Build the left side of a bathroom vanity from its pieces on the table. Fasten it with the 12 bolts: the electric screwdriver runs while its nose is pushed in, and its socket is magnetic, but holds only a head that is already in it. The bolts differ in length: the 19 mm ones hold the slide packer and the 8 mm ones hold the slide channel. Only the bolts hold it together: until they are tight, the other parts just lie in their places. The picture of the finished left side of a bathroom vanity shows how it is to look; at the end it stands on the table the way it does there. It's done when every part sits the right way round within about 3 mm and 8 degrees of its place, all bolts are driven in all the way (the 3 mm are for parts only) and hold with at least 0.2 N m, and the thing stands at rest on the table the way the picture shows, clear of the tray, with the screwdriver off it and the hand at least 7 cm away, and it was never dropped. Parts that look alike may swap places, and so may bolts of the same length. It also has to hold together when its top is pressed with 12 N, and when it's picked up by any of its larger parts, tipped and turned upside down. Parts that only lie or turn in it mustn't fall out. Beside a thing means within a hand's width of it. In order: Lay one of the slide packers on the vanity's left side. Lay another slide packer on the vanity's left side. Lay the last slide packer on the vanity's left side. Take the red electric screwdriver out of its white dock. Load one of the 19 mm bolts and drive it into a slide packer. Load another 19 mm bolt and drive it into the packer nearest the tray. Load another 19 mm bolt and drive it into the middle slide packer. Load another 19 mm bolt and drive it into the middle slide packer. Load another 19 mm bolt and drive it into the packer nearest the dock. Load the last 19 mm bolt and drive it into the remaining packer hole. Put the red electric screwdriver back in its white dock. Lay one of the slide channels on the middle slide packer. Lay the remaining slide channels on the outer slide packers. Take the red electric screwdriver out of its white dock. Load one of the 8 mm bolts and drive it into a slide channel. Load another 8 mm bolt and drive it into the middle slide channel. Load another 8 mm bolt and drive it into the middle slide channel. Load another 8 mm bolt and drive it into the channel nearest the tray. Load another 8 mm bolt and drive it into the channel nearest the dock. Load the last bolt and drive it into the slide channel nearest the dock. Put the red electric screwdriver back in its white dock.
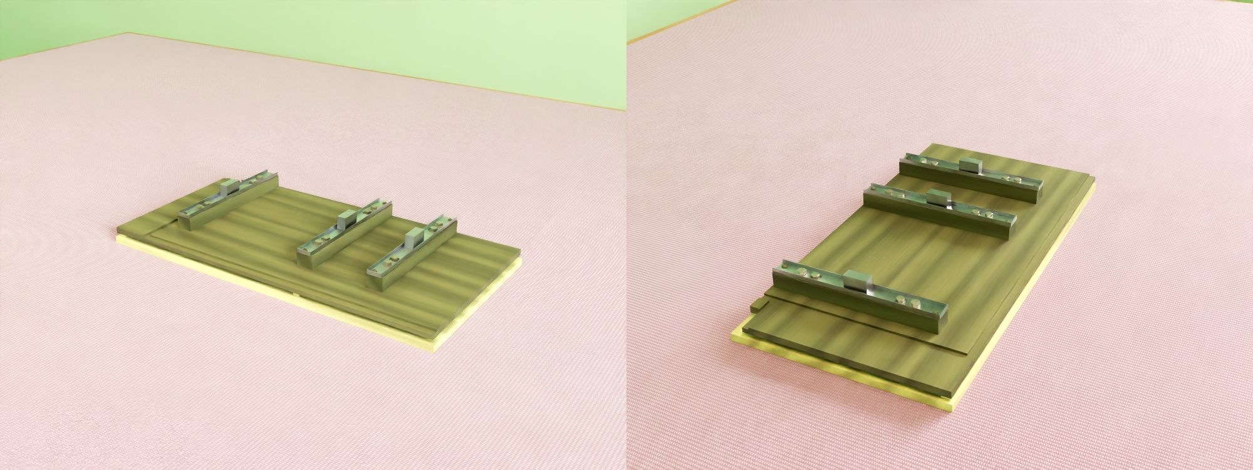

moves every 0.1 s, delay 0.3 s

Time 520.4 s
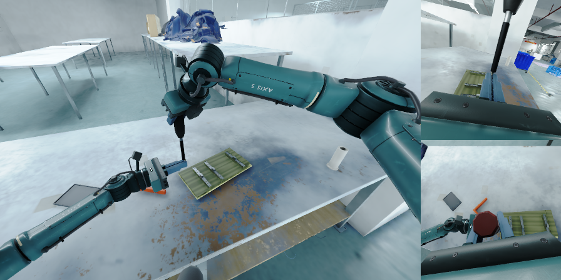C534 R474555358454576545571500571030e571527315 L479596356586499551551499414002e394588263

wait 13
L500499499500500500509
L500497499
L500496499
L500495500500500500509
L500494500
L499494500501500499509
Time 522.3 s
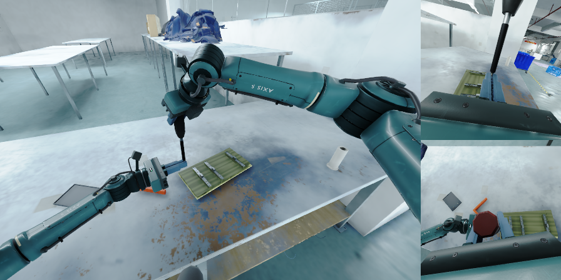C534 R474555359454576545571500571030e571527315 L479596355586499551551499414002e393588262

hold
L498499500
L498500499
R500502500499500499500 L497500498500500500500
L498500498
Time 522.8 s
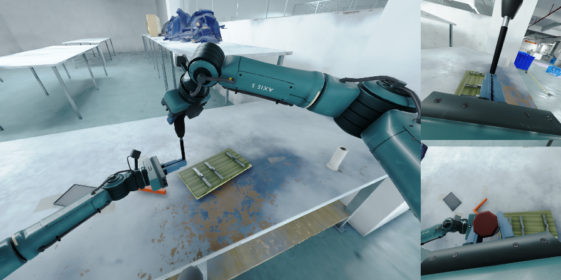C534 R474554359454576546571500571030e571527315 L478594355586499551551499414003e393587262

hold
R501500500 L500499500
L501496500
L501494501
L501492501
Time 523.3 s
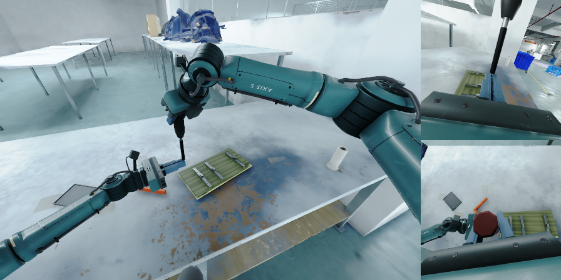C534 R474555358454577545571501571030e571527315 L478594355586499551551499414003e392587262

L500493501
hold
L500498500
L500501500
L501502500
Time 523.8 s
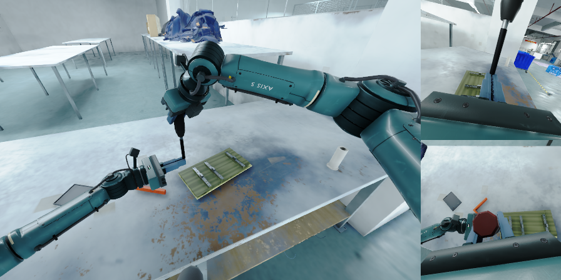C534 R474554359454577545571500571030e571527315 L478593355586500551551499414003e392585263

R500503499500500500500
hold
hold
L500499500
hold
